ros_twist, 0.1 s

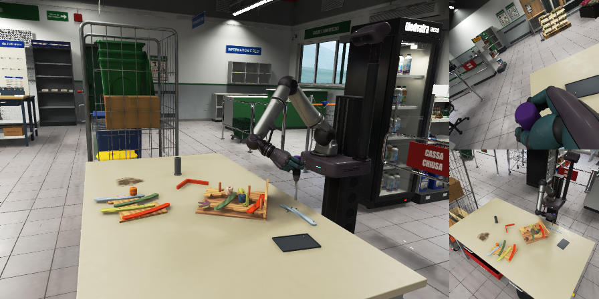R 370 224 218, -87 25 -42, 30 95 -4, 4, tips 15 38 123, 23 56 124, 6 57 124, -10 43 56, -22 42 51. Base. Camera 1203 1310 573, -38 -90 -22, -92 39 3

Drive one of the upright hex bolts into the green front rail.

twist: {linear: {x: 0.006, y: 0.002, z: -0.045}, angular: {x: 0.04, y: 0.06, z: 0.12}}
gripper: {position: 0.000}
thumb: {thumb_x: 0.000, thumb_y: 0.000, thumb_z: 0.000}
index: {index_x: 0.000, index_y: 0.000, index_z: 0.000}
middle: {middle_x: 0.000, middle_y: 0.000, middle_z: 0.000}
ring: {ring_x: 0.000, ring_y: 0.000, ring_z: 0.000}
little: {little_x: 0.000, little_y: 0.000, little_z: 0.000}
cmd_vel: {linear: {x: 0.000, y: 0.000}, angular: {z: 0.00}}
